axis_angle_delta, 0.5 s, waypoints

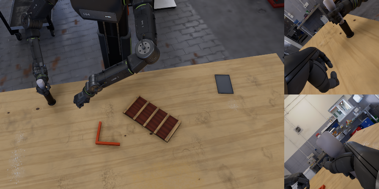R 465 -219 160, 35 94 6, 93 -35 12, 0, tips 30 43 96, 17 30 77, 4 31 69, -8 26 62, -19 26 57. L 495 -31 127, 0 1 -100, -38 92 1, 4, tips 15 -27 90, 15 -52 92, 5 -36 62, -9 -34 56, -18 -33 50. Base. Camera 1079 381 1200, -54 -8 -84, -16 99 1

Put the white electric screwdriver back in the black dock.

right position: 0.1 0.1 0.0; rotation: -0.27 -0.56 0.79 0.3; gripper: 8.1; thumb: -1.7 -5.4 0.7; index: 0.2 5.9 2.7; middle: 0.0 5.9 3.5; ring: -0.3 5.9 4.1; little: -0.7 6.1 2.9
left position: 0.0 0.0 0.0; rotation: -0.94 0.32 0.09 0.1; gripper: 0.5; middle: 0.0 0.0 0.0; little: 0.0 0.0 0.0
base: 0.0 0.0 0.0
